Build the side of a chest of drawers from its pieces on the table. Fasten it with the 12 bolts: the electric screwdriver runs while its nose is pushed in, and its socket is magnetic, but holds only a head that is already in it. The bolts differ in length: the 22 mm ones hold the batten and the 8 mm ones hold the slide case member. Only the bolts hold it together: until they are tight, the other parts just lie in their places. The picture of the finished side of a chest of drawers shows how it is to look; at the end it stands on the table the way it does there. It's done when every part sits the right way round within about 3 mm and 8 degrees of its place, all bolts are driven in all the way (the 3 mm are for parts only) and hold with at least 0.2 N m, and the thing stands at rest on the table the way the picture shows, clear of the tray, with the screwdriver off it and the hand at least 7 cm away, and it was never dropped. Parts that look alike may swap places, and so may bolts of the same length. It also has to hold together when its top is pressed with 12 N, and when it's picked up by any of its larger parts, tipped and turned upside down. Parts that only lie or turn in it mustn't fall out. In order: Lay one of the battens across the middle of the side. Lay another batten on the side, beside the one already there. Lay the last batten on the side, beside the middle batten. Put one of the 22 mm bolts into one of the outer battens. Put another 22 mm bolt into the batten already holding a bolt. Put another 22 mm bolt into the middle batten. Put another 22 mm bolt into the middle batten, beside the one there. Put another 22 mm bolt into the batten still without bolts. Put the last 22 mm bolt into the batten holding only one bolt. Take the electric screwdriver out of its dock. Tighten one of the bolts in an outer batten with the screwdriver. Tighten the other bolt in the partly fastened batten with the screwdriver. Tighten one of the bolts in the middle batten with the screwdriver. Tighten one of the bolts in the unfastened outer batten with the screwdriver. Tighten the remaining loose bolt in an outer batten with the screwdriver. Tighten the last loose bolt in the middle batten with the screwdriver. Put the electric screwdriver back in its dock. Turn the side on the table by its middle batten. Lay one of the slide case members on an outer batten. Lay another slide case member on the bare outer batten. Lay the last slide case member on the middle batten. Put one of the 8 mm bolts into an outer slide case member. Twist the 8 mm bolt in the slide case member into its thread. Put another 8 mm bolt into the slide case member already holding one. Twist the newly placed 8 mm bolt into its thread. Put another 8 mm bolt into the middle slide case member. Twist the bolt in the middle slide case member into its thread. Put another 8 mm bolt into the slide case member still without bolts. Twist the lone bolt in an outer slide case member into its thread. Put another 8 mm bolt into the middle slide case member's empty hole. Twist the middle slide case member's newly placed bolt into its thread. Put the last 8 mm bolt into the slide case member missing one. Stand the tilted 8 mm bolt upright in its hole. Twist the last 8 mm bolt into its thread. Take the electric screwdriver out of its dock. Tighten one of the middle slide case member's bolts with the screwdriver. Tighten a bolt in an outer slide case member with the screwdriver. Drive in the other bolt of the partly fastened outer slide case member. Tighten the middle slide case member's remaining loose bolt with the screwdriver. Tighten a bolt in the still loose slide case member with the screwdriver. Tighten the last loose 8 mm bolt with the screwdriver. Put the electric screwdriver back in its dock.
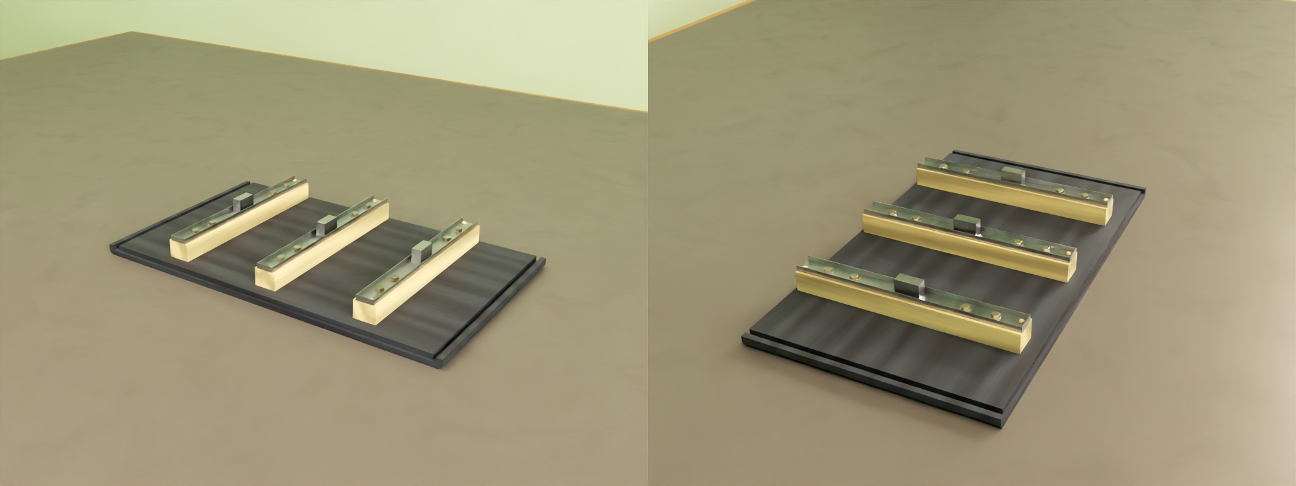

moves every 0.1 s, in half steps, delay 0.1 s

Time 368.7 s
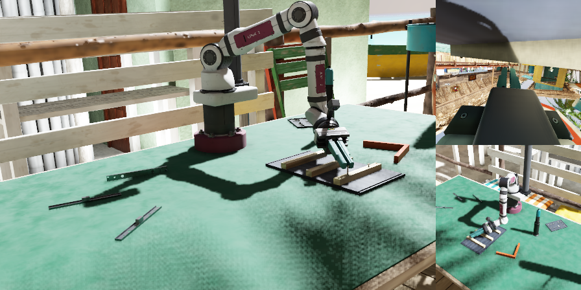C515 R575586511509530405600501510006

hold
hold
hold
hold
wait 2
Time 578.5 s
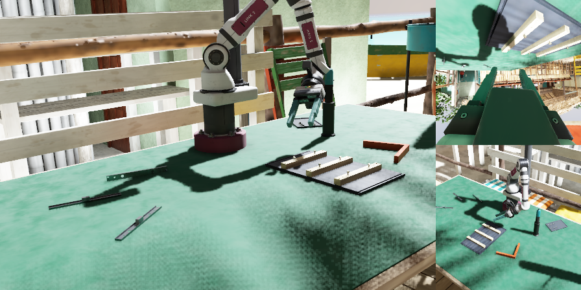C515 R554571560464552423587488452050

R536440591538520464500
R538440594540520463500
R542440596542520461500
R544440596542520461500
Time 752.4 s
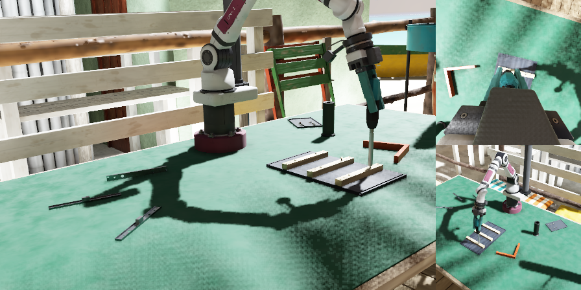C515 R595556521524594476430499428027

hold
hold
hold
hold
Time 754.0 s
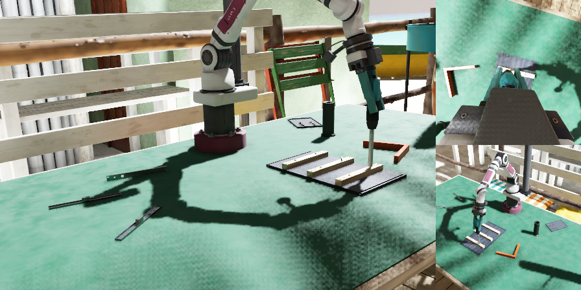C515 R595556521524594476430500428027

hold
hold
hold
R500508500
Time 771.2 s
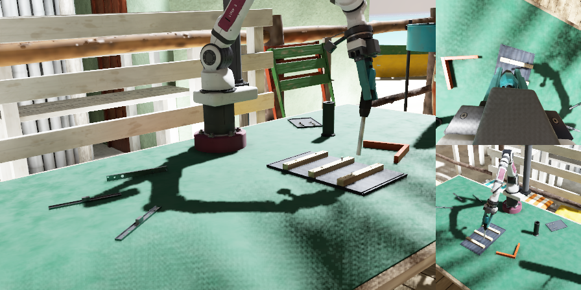C515 R593551535514593467433484427027

R447500508516500482500
R468508503509500489500
R484508502
R494502501502500500500
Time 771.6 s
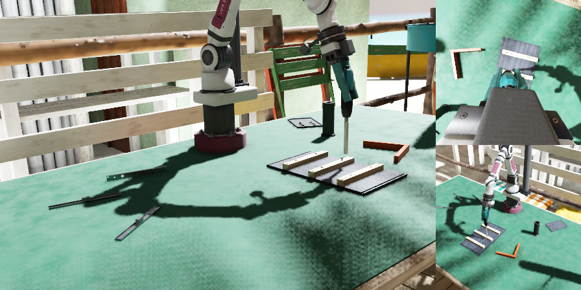C515 R583552537525594476432499426027

hold
hold
hold
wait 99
R498500502
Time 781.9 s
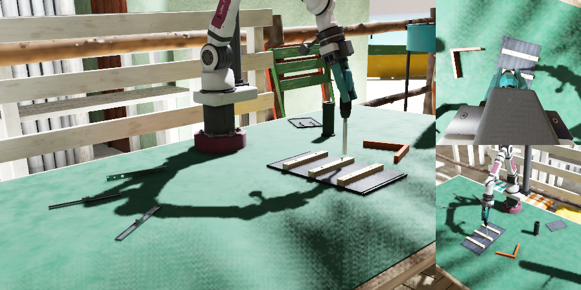C515 R583552537525594477432500426027

R496502504
R497504506
R497506506
R496506504
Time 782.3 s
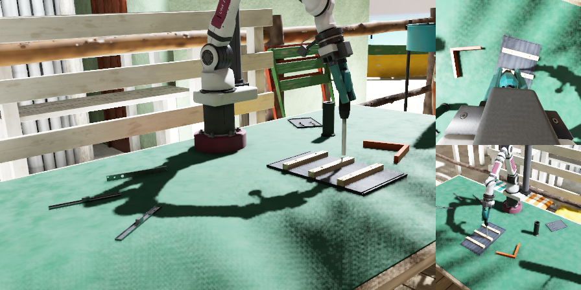C515 R582553538525594477432500426027

R496508502
R498508502
hold
hold
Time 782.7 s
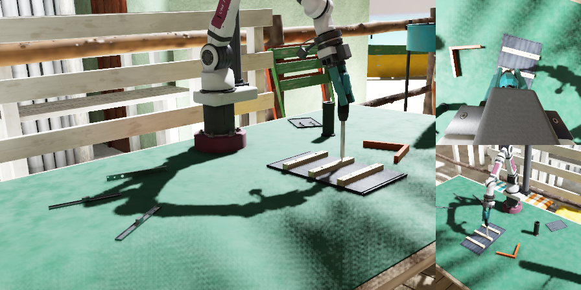C515 R582554538525594477432500426027

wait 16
R500504500
R500506500
R500508500
R500508500
R500508500
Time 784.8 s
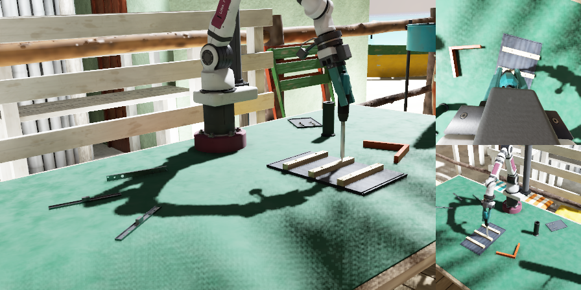C515 R582555538525594477432500426027

R500508500
hold
hold
R500506500
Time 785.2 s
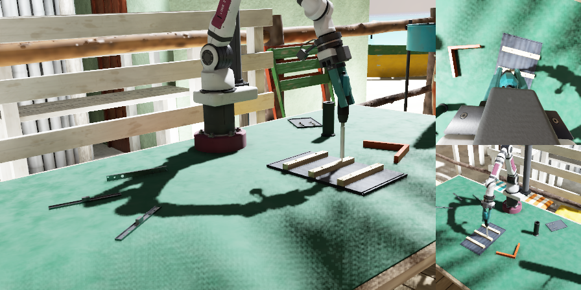C515 R582555538525594477432500426027

hold
hold
hold
hold
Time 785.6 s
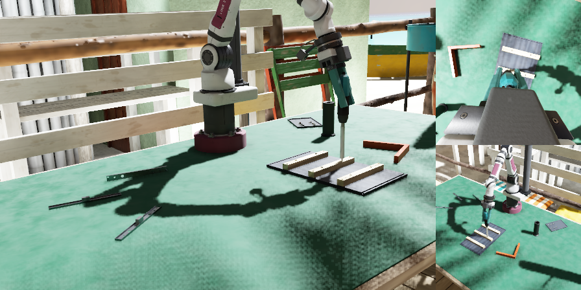C515 R581556538525594477432500426027

hold
hold
hold
hold
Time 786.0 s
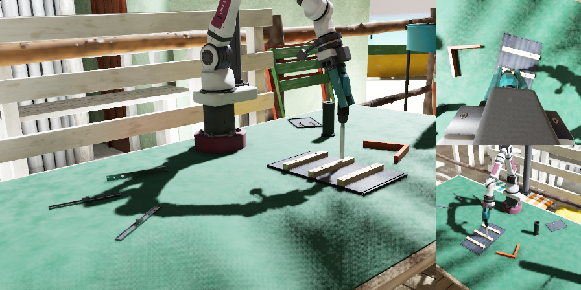C515 R581556538525594477432500426027

hold
R500506500
hold
hold
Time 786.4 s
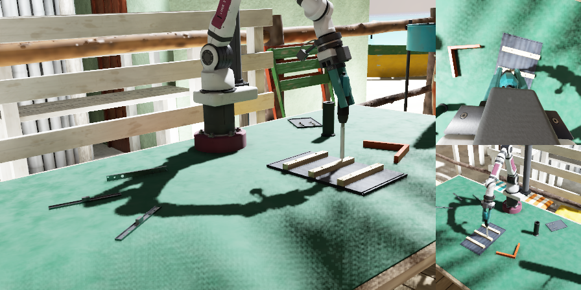C515 R581556538525594477432500426027

hold
R500506500
hold
hold
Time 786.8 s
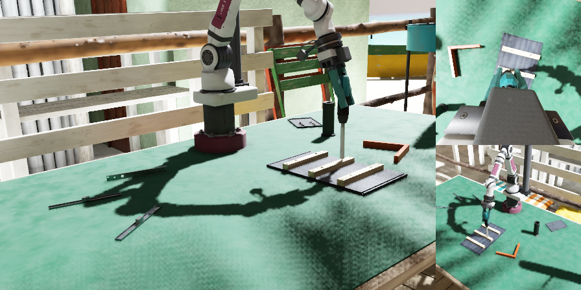C515 R581556538525594477432500426027

R500506502
hold
hold
hold
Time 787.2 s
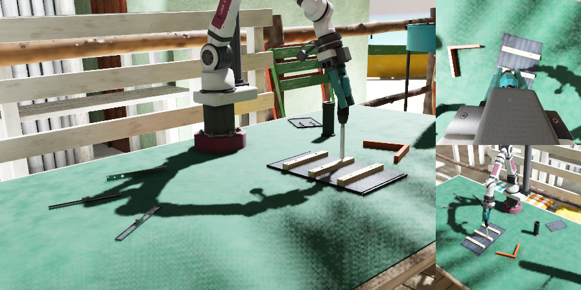C515 R582556538525594477432500426027

hold
hold
hold
R500506500
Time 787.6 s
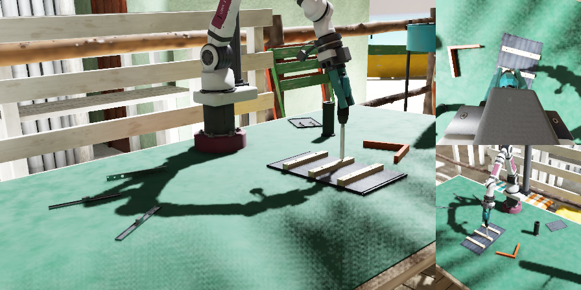C515 R582556538525594477432500426027

hold
hold
R500506502
hold
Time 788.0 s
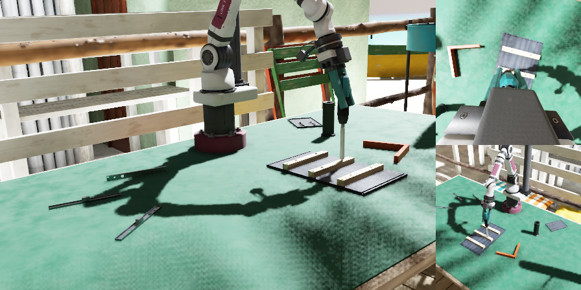C515 R582556538525594477432500426027

hold
R500506500
hold
hold
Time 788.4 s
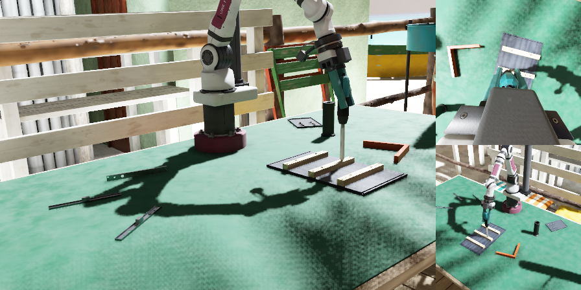C515 R582556538525594477432500426027

R500506500
hold
R500506502
hold
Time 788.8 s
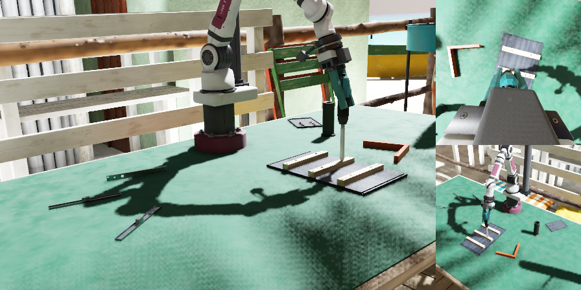C515 R582556538525594477432500426027

hold
hold
hold
hold
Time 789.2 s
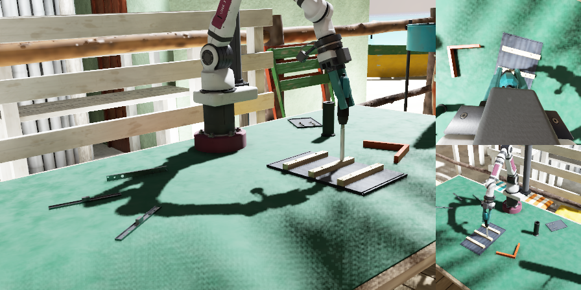C515 R582557538525594477432500426027

hold
R500506500
hold
hold
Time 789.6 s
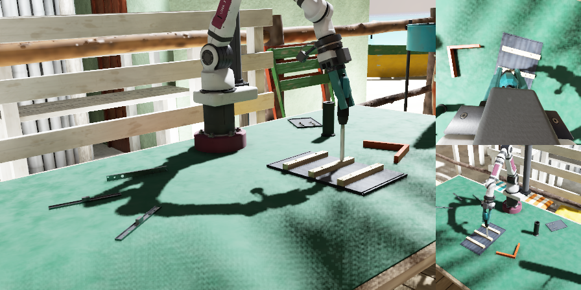C515 R582557538525594477432500426027

hold
hold
R500506500
hold
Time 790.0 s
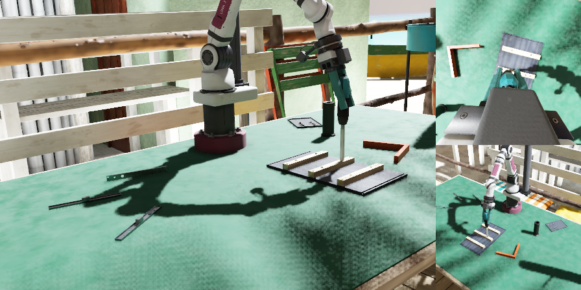C515 R582557538525594477432500426027

hold
hold
hold
hold
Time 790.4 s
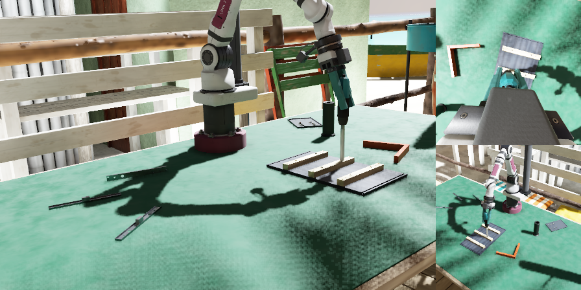C515 R582557538525594477433500426027

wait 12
R500504502
R504500504500500502500
R509496505499500506500
R515498506499498508500
